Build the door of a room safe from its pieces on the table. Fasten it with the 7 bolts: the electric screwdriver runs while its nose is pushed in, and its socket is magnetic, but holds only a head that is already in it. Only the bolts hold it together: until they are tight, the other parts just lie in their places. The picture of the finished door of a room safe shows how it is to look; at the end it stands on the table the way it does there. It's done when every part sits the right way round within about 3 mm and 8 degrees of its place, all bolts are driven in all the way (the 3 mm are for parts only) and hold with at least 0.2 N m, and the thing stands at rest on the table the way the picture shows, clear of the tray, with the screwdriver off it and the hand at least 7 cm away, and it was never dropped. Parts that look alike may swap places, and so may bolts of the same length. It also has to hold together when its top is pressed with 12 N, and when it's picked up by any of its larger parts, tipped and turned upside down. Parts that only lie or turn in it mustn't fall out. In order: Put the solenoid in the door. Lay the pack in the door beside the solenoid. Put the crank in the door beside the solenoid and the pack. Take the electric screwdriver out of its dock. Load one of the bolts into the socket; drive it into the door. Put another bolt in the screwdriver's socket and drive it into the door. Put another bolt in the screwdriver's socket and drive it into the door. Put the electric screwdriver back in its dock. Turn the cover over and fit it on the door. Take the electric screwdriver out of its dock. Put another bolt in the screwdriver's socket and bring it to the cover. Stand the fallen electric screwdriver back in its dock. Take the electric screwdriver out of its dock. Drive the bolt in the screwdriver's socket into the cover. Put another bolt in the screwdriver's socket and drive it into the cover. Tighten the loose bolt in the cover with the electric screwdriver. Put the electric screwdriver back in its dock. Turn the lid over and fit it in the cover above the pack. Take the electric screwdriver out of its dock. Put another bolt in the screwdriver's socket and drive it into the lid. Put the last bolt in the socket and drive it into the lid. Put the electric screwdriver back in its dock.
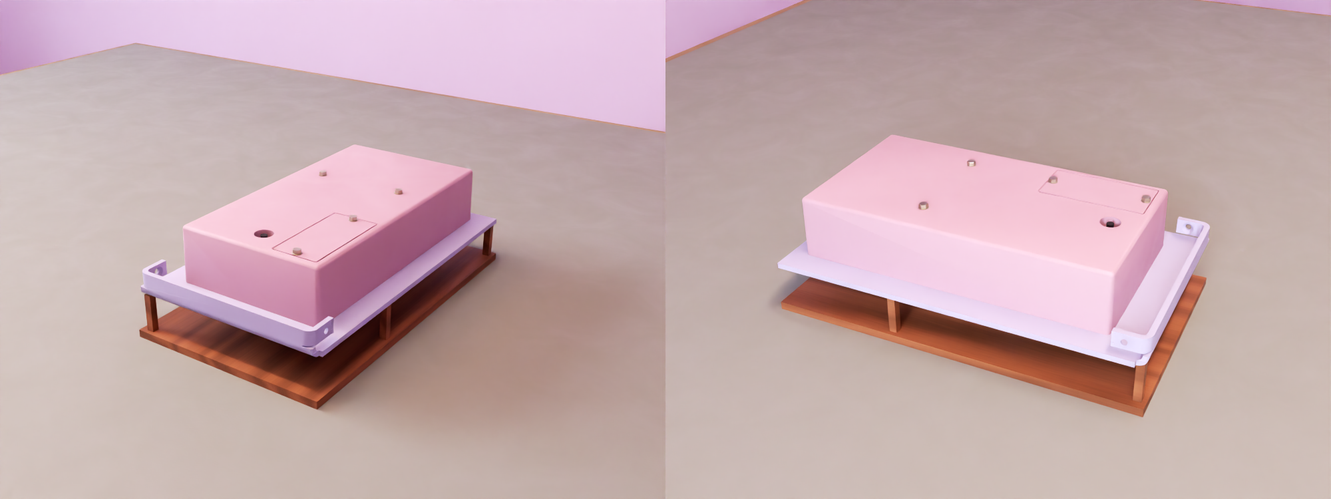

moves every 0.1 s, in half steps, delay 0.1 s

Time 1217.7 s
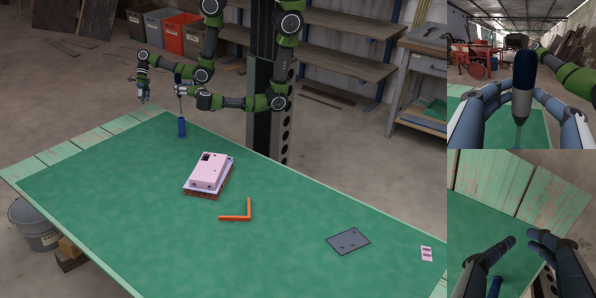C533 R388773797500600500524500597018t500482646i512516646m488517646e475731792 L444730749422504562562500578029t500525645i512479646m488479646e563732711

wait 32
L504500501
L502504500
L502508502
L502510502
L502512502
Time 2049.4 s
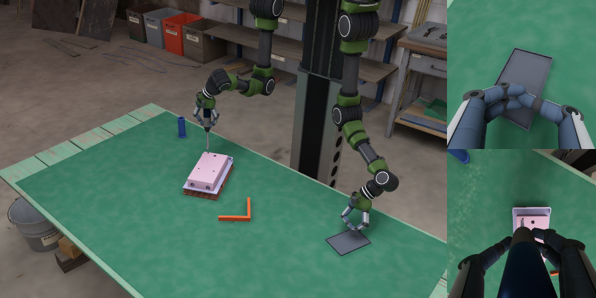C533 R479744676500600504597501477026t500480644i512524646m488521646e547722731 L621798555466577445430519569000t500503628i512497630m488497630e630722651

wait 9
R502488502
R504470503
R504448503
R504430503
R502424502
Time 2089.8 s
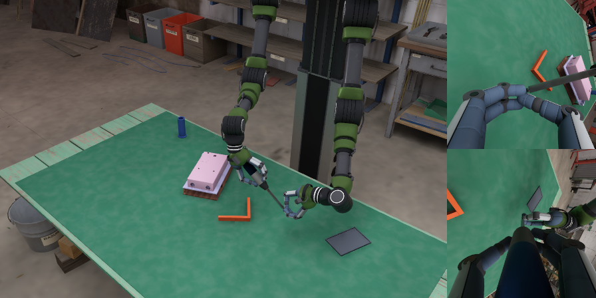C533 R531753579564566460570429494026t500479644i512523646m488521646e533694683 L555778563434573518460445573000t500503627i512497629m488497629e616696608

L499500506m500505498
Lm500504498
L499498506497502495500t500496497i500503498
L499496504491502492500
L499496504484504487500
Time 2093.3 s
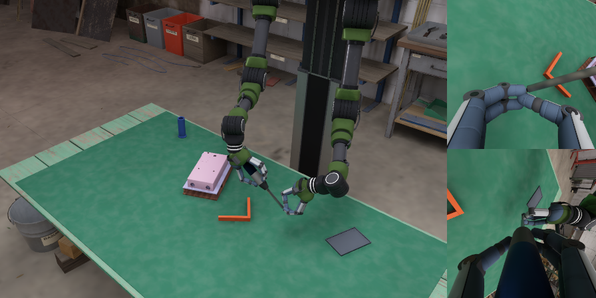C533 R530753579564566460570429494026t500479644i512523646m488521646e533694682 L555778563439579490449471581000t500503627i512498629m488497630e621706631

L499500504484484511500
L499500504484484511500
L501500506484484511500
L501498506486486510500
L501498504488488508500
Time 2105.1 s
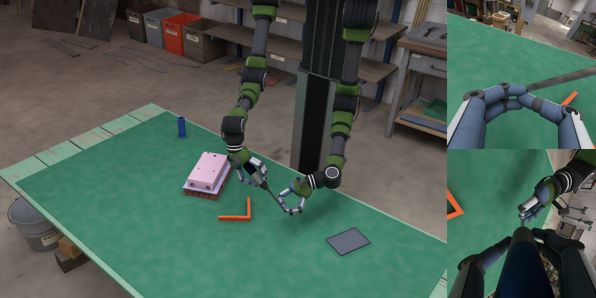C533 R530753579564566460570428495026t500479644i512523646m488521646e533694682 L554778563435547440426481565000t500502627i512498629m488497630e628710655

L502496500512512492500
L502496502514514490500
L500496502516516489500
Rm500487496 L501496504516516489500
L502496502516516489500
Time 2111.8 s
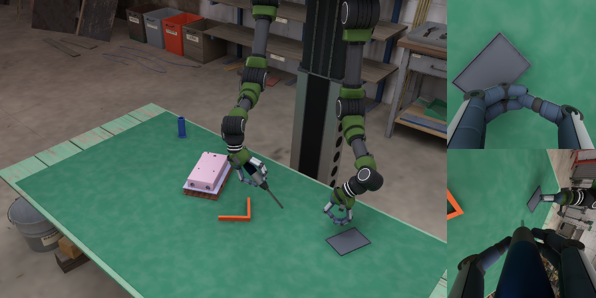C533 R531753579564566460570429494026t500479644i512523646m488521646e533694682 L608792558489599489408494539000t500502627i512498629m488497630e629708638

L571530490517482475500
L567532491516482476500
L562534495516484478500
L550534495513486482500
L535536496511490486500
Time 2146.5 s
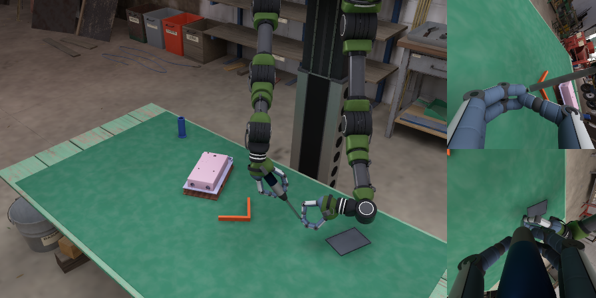C533 R546747555557581485580450534026t500479644i512523646m488521646e539679655 L569778549419558505455432558000t500503628i512497630m488496630e626708608

hold
L497496506
L497496506
hold
L499496504495502493500
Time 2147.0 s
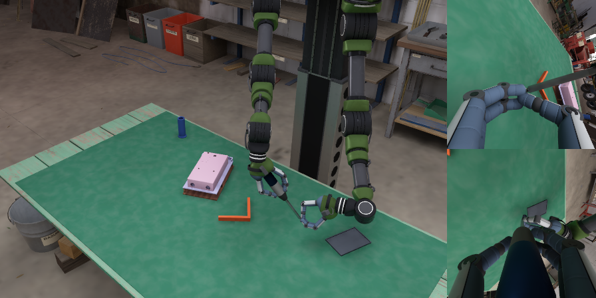C533 R546747555557581485580450534026t500479644i512523646m488521646e539679655 L568778549419558505454432558000t500503628i512497630m488496630e626709609

L501496504490502488500
L502494502485504481500
L502494502484504477500
L502492502484504477500
L502494502485504479500
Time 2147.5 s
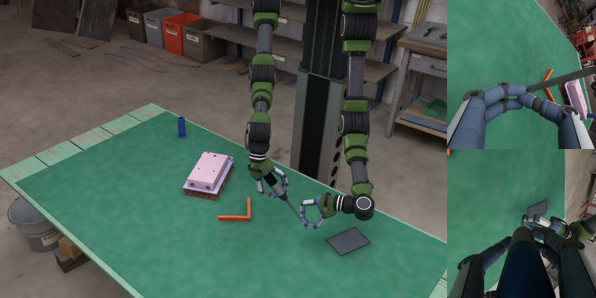C533 R546747555557581485580450534026t500479644i512523646m488521646e539679655 L569778549425566502449441563000t500503628i512497630m488496630e625712615

L502494502490502486500
hold
hold
hold
hold
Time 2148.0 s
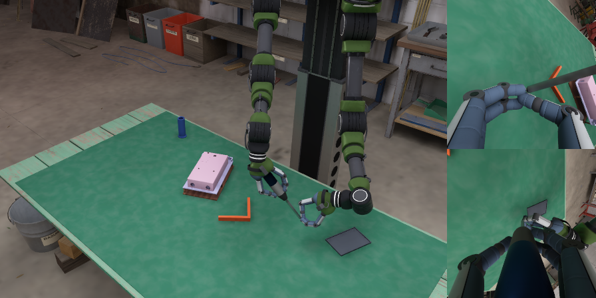C533 R546747555557581485580450534026t500479644i512523646m488521646e539679655 L569778549431572499446449567000t500503628i512497630m488496630e625713618

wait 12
L500496502498500500500
L500496502496498499500
L499496504494494501500
L499498506491490503500
L499498506489486504500
L499496504487484504500
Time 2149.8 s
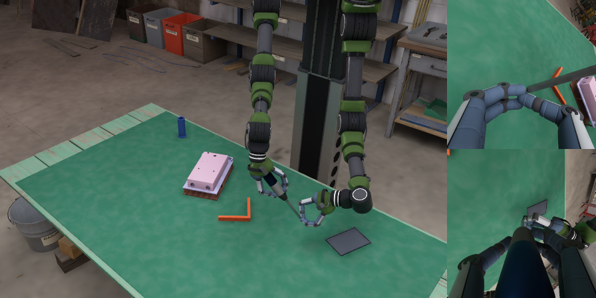C533 R546747555557581485580450534026t500479644i512523646m488521646e539679655 L569778549430571494443451566000t500503628i512497630m488496630e625715622

L499496504487482506500
L499496504485480505500
L499498504485480505500
L499498506485480505500
L499498504485480505500
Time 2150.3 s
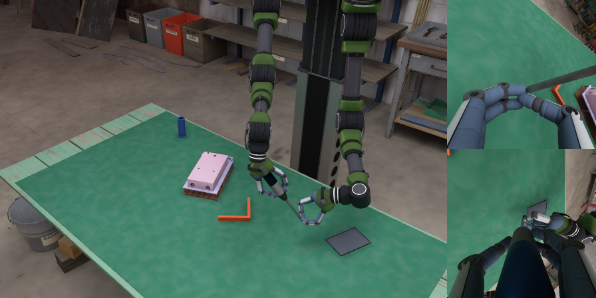C533 R546747555557581485580450534026t500479644i512523646m488521646e539679655 L569778549430568478437455563000t500503628i512497630m488496630e626718632

L499498504485480505500
L499498504487482506500
L499498504487482506500
L499498504489486504500
L499498504491488505500
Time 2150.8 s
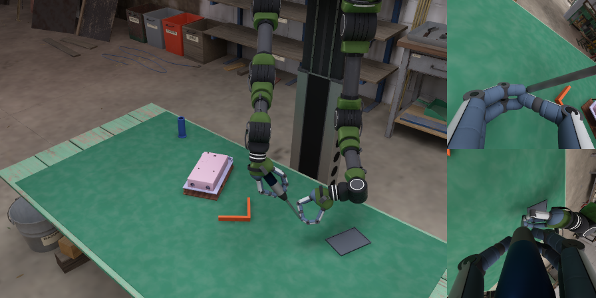C533 R546747556557581485580450534026t500479644i512523646m488521646e539679655 L568778549431563465431458559000t500503628i512497630m488496630e627720640

L499496504493492503500
hold
hold
hold
hold
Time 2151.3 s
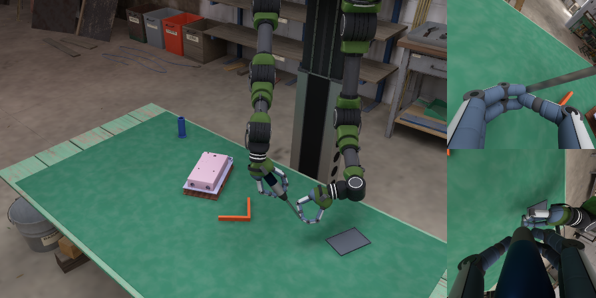C533 R546747555557581485580450534026t500479644i512523646m488521646e539679655 L568778549432561460429459557000t500503628i512497630m488496630e627721642

hold
hold
Rm500487496
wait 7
L500498502498498500500
L499498504
L499498504494494501500
L499498504491490503500
L497498504489486504500
L497498506487482506500
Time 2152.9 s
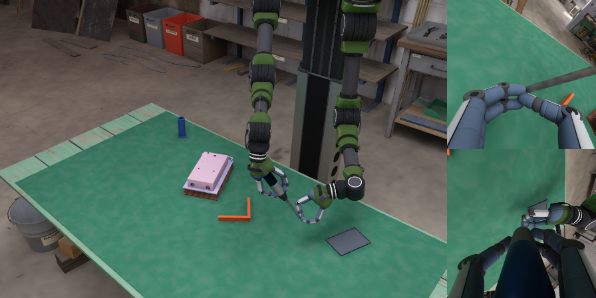C533 R546747555557581485580450534026t500479644i512523646m488521646e539679655 L568778549433559454427460556000t500503628i512497630m488496630e627721645

L497500506487480506500
L499498504485480505500
R501498504 L499500504485480505500
L499498504485480505500
L499498504485480505500
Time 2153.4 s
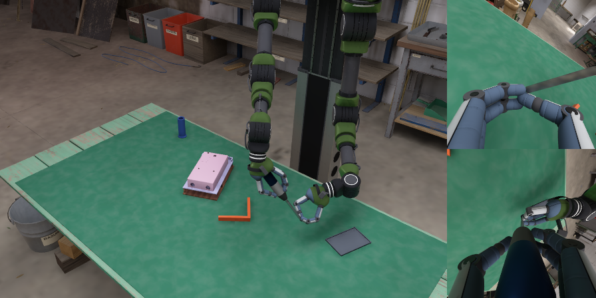C533 R546748555557581485580450534026t500479644i512523646m488521646e539679655 L568778549438551441422462549000t500503628i512497630m488496630e628722652

L500498502485480505500
L499498504485482505500
L499500504487484506500
L499498504489486504500
L500498502491488503500
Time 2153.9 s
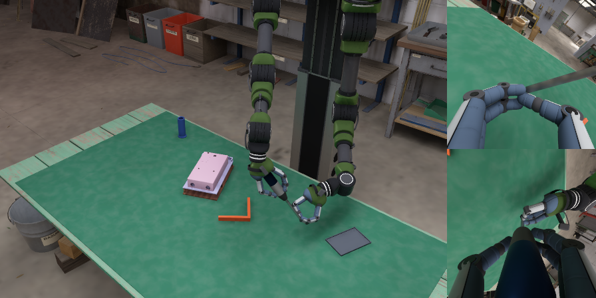C533 R546747555557581485580450534026t500479644i512523646m488521646e539679655 L568778548443544430418463544000t500503628i512497630m488496630e628722657

hold
hold
hold
hold
hold
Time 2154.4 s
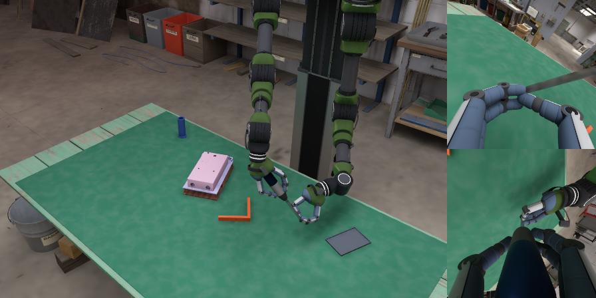C533 R546748555557581485580450534026t500479644i512523646m488521646e539679655 L568778548446541427416464541000t500503628i512497630m488496630e629722658

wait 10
L501498504498498502500
L499498504496496501500
L499498504493492503500
L499498504491490503500
L499498504489486504500
L499498504487484504500
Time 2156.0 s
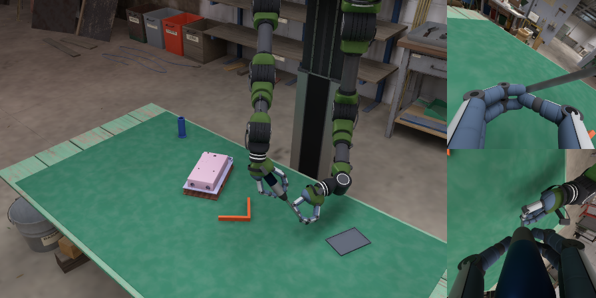C533 R546748555557581485580450534026t500479644i512523646m488521646e539679655 L568778548449537422415464538000t500503628i512497630m488496630e629722659

L497498504487482506500
L497498504485480505500
L497498504485480505500
L500498502485480505500
L500498502485480505500
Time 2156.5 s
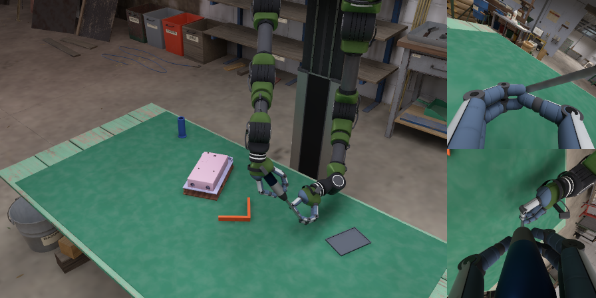C533 R546748555557581485580450534026t500479644i512523646m488521646e539679655 L568778548459528413412464531000t500503628i512497630m488496630e630722660

L499498504487480506500
L497498504487482506500
L497498504487482504500
L499498504489486504500
L500498502491488503500
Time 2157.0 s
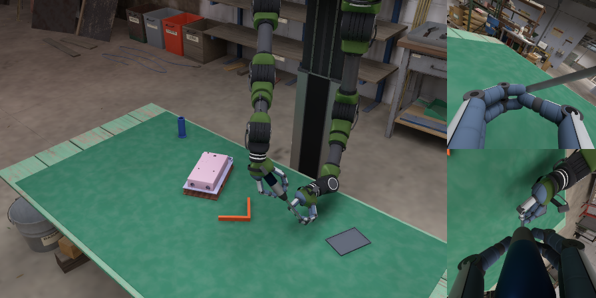C533 R546747555557581485580450534026t500479644i512523646m488521646e539679655 L568778548470518406410463522000t500503628i512497630m488496630e629722659

hold
hold
L499498504
hold
hold
hold
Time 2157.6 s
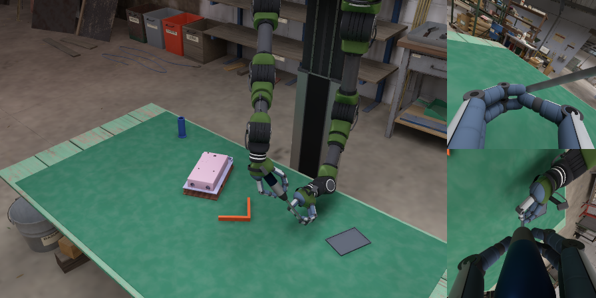C533 R546748555557581485580450534026t500479644i512523646m488521646e539679655 L568778548472517406409463521000t500503628i512497630m488496630e629722659

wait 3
L502498502
L502500502
L504502501
R499494504
hold
hold
Ri500482493 Lm500504498
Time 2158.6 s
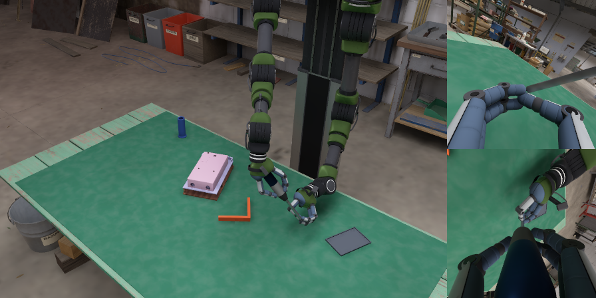C533 R547748555557581485580450534026t500479644i512523646m488521646e539679655 L568778547472516406409463521000t500503628i512498630m488496630e629722658

hold
hold
Rt500518493
Lm500503498
hold
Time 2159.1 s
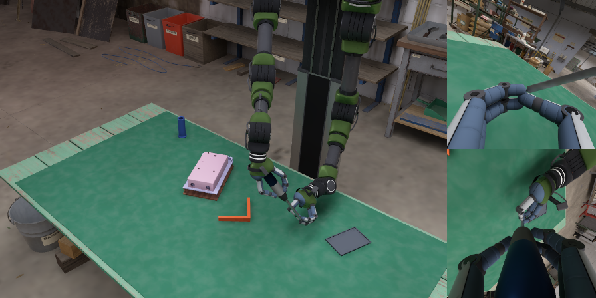C533 R546748555557581485580450534026t500479644i512523646m488521646e539679655 L568778547472517406409463521000t500503628i512498630m488497630e629722658

hold
hold
hold
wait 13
Lt500498499i500501499m500502499
Lt500503500i500497500m500498500
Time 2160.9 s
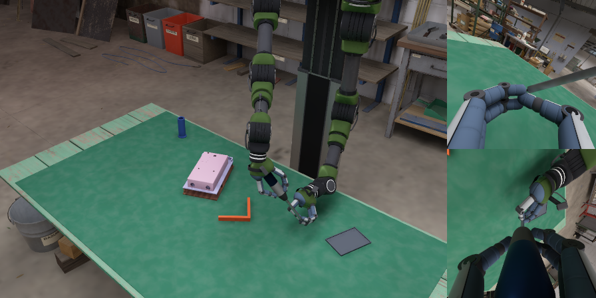C533 R546748555557581485580450534026t500479644i512523646m488521646e539679655 L568778547472517406409463521000t500503628i512498630m488497630e629722658

Lt500508501i500492500m500493500
Lt500509501i500491500m500492500
Lt500507502
hold
hold
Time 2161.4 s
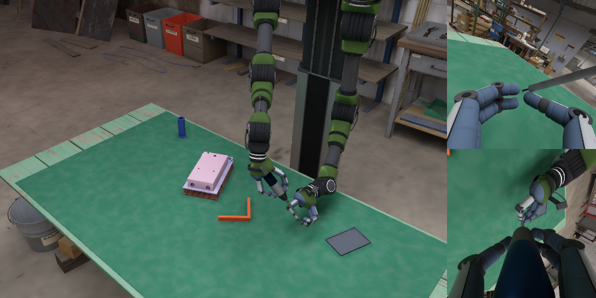C533 R546747555557581485580450534026t500479644i512523646m488521646e539679655 L568779547472517406409463521008t500513630i512488630m488488630e629722658

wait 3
L503500515
L510502534500502502500
R492490511500500502500 L525504553501508506500
R480478521499500504500 L548502559502518513500
R460468544503500509500 L571496557503528517500
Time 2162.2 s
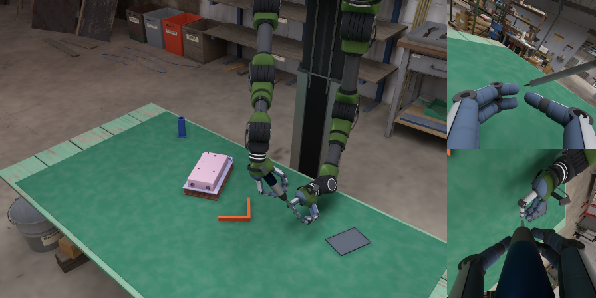C533 R545746557556581485580451534026t500479644i512523646m488521646e539681656 L573779554466516407412460525008t500513630i512488630m488488630e631722663

R443468571504498513500 L586492554507534516500
R430472595505498515500 L593490551515538509500
R423478614507498518500 L593490547520538502500
R419482624509500520500 L594490545526536492500
R419484626509500520500 L590490544531530487500
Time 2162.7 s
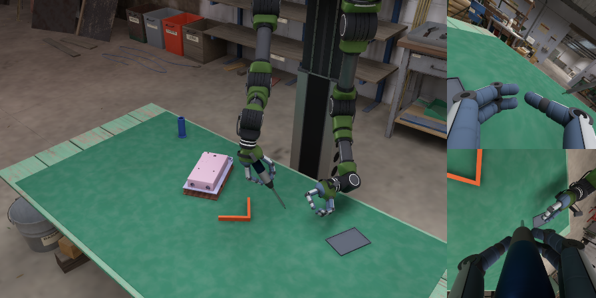C533 R532742573548587488585458533026t500479644i512523646m488521646e537696670 L588778563446522419421453540008t500513630i512488630m488488630e628721670

R421484626508500522500m500487495 L584488541534524482500
R423486624508498522500 L580488539539520476500
R423486624510498522500 L575488536539514474500
R423488624511498520500i500483494 L572488531539510472500
R421488626511500520500 L568488530540504470500
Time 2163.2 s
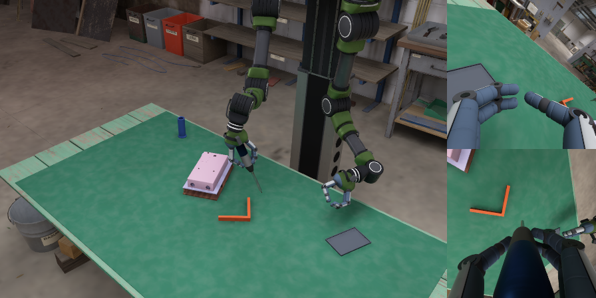C533 R516740597535594493590469531026t500479644i512523646m488520646e535708686 L603776571440548436420454540008t500513630i512488630m488488630e622720672

R420490628509500520500 L564488528542500471500
R420490630508500522500 L560488527542496471500
R418490630508500522500 L556488526542492471500
R418490630510498522500 L552488526539490472500
R418490628510498522500 L551488523539486472500
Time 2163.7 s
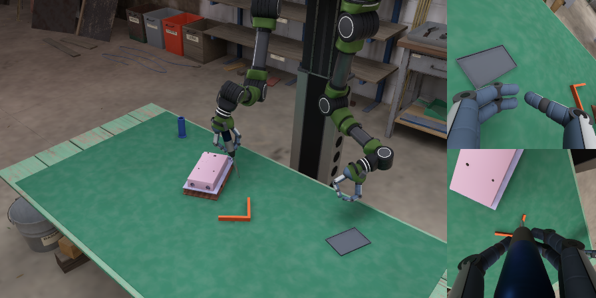C533 R499738624520598498594482529026t500479644i512523646m488520646e535715701 L616775577455576453411462524008t500513630i512488630m488488630e620720674

R416492627510500522500 L549490523539484472500
R417494625508500522500 L547490521539482472500
R417498625508500522500 L545492520537480474500
R421502624508500522500 L543492520537478474500
R427508615509500520500 L541492520537476476500
